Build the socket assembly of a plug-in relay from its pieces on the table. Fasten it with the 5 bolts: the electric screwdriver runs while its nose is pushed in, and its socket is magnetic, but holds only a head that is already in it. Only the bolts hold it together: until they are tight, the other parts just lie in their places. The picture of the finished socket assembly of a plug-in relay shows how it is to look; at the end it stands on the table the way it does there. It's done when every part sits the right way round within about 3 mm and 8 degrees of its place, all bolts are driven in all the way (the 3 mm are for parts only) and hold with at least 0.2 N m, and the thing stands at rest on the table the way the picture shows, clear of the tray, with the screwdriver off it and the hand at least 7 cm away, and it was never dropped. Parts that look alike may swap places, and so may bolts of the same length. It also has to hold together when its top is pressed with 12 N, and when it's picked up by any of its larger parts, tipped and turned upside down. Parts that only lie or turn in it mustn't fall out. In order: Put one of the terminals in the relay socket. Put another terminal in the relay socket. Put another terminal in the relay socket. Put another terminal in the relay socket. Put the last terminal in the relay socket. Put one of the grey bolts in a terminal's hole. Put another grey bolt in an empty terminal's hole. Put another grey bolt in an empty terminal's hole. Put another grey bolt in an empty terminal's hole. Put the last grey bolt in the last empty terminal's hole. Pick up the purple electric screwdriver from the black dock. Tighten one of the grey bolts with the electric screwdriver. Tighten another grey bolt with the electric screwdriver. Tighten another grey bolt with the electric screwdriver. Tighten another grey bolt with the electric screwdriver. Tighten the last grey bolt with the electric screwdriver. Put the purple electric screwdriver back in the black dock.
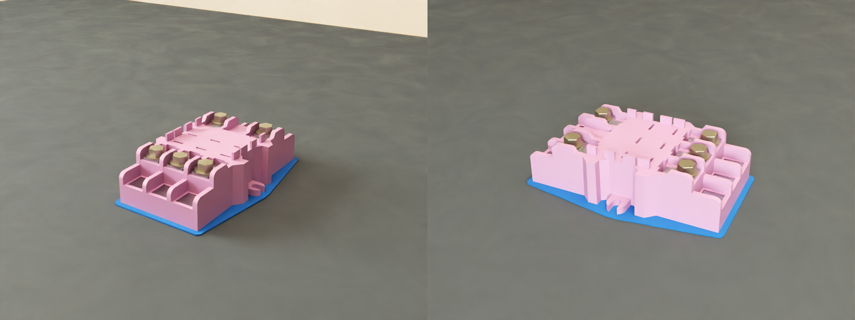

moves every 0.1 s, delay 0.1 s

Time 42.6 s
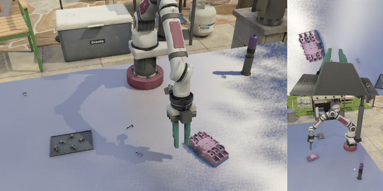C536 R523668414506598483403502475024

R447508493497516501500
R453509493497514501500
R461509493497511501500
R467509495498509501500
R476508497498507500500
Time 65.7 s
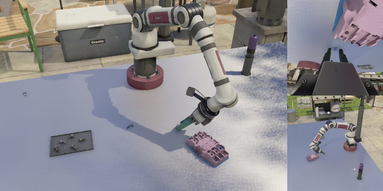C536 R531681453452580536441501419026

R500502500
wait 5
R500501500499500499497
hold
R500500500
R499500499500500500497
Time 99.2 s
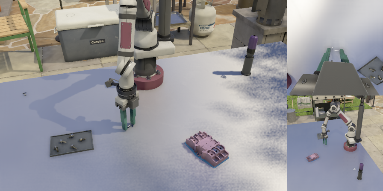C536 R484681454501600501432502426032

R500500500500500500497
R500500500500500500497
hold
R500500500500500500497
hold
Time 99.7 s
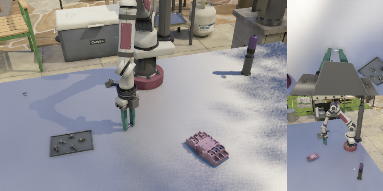C536 R484682454501600501432502426026

R500500500500500500497
hold
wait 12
R500499500
R500496500
R500492500500500501500
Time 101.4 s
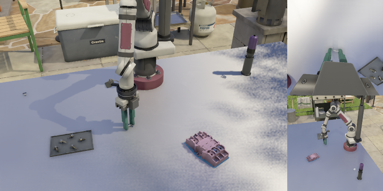C536 R484682454501600501432502426022

R500488500501497503500
R500486500502492505500
R500490499502486509500
R499495499503481513500
R499499500504475518500
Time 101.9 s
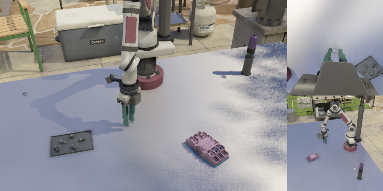C536 R484676454494600502440498420022

R499500499504470521500
R500499499505465523500
R500499498505463525500
R499499498505463525500
R499498497505464524500
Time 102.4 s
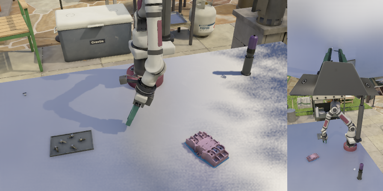C536 R484676454458590497492493401022

R499498498504466523500
R500499498504470520500
R501501498503475517500
R500504499503481513500
R500507499502487508500
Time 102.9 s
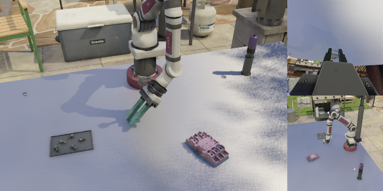C536 R484675452435571471547507412022

R500508500501493504500
R500507500
R499506500
R499504500
R500503500
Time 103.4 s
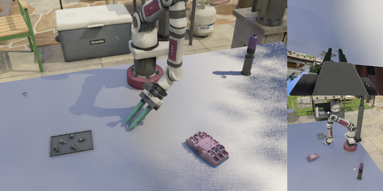C536 R483679452434566464557513419022

R500503500
hold
hold
R500500500500500500512
hold
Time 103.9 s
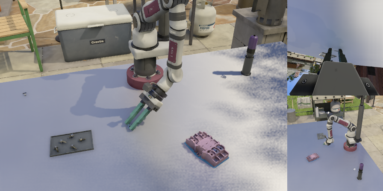C536 R483680452434566464557513418022

hold
hold
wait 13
R500499500
R500496500
R500492499500502500500
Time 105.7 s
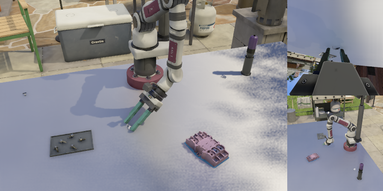C536 R483680452434566464557513418034

R500488499499506500500
R500488499498513499500
R500492500497522498500
R501496500497532496492
R501498501496540495500
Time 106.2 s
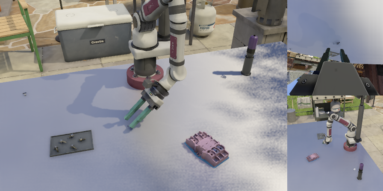C536 R483675452429566475542510410034

R502500502495547495500
R502502502494551494496
R502502502494552494500
R502501501495550494500
R502501501495546494500
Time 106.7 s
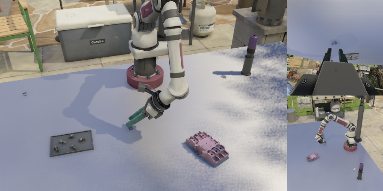C536 R484675453437573526463501407024

R502502500495540495500
R501502500496531497500
R500504500498521498500
R499505501499512499500
R499505501499505499500
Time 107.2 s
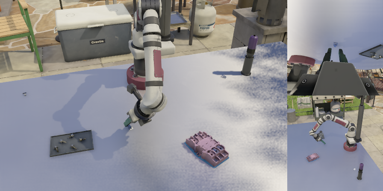C536 R485676453469580552415500448024

R499504500
hold
hold
hold
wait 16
R501501500500498500500
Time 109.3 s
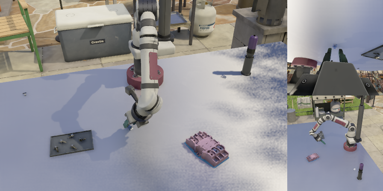C536 R485677453472580553412501452024

R502502500500494500500
R502504500500493500500
R502505500500495500500
R501507501500497500500
R500507501
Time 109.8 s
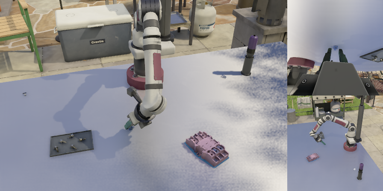C536 R486680453467580550417501445024

R500506500
R500504499500500500500
hold
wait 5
R500501500500500500497
R500500500
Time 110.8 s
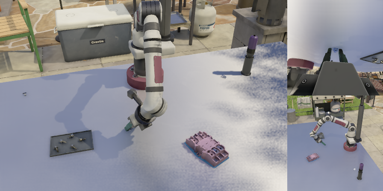C536 R486681453467580550417501444024

hold
R499499500500500500497
hold
R500500500500500500497
hold
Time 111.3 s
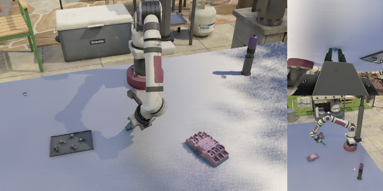C536 R485681453467580550417501444018

R500500500500500500497
hold
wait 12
R500498500
R500494501
R502490499499500500500
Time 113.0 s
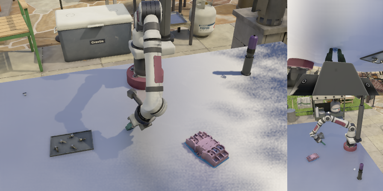C536 R485681453467580550417501444016

R506486496499500499500
R511485492498500498500
R517486488496500497500
R524488483494500496500
R531489479493500495500
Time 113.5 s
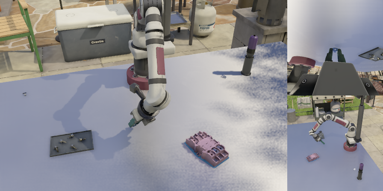C536 R490674450469582547417501444016

R538489476491499494500
R545489474490499493500
R550489470489499492500
R551489467488500491500
R552491467488500490500
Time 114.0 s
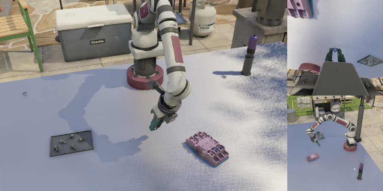C536 R510669438477591533418501443016

R552494469488499491500
R552497471488499491500
R551499473489500491500
R545501476490500492500
R539501479491499493500
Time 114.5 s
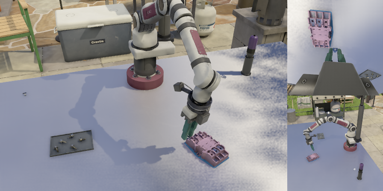C536 R536666423491598515419501442016

R532504483492499494500
R526507486493500495500
R519510490495500496500
R511510494
R504509497498500499500
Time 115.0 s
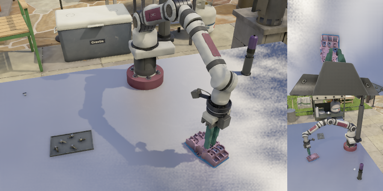C536 R552668415499600503419501441016

R501508499
R501505500
hold
hold
hold
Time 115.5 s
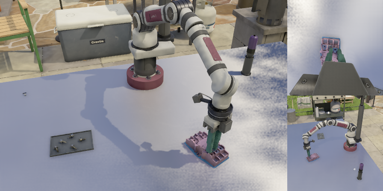C536 R553671415500600501419501441016

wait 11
R499501499
R499502498
hold
R500501499
R500501499
hold
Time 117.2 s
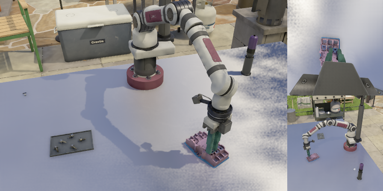C536 R553672414500600501419501441016

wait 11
R500500501
hold
R500500501
hold
hold
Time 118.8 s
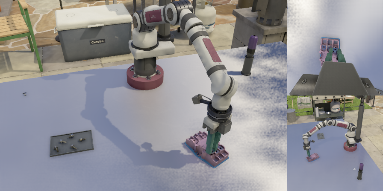C536 R553672414500600501419501441016

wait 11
R500501500
R500502500
R500503500
R500503500
R500502500
R500502500
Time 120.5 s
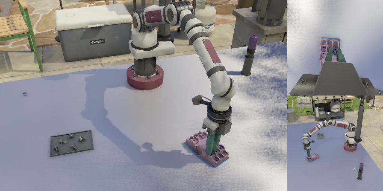C536 R553673414500600501419501441016

hold
hold
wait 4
R500500500500500500508
hold
hold
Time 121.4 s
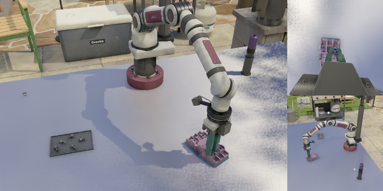C536 R553674414500600501419501441016

hold
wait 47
R500499500
R500495500
R500491501
R502488505500500501500
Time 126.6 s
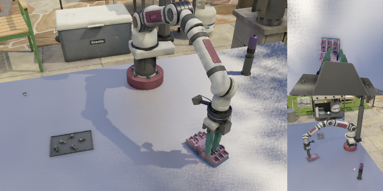C536 R553672414500600501419501441024

R505488511499501503500
R507490516498501504500
R508493521497501505500
R512495525496502506500
R514495530495502507500
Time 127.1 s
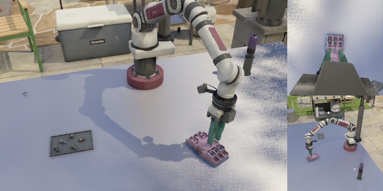C536 R556668422494600497419494442024

R516496535493502507500
R517496540492501506500
R518496545491500505500
R519496549490500504500
R521499553489499502500
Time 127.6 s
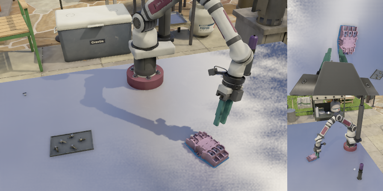C536 R564665442484597482419477446024

R523500555488498500500
R523500558488497498500
R524499559489496495500
R525500559491495493500
R526502558493494491500
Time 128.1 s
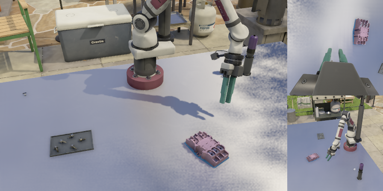C536 R576665470489591461421468448024

R525503557495493490500
R523504555497492489500
R521507555499491488500
R519509554502491489500
R518509552504492490500
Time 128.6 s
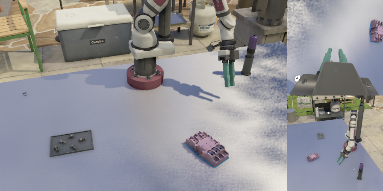C536 R587667499512587453423478440024

R518508548505493491500
R517509543506493493500
R517508538507493494500
R516507534507494495500
R515506530506495497500
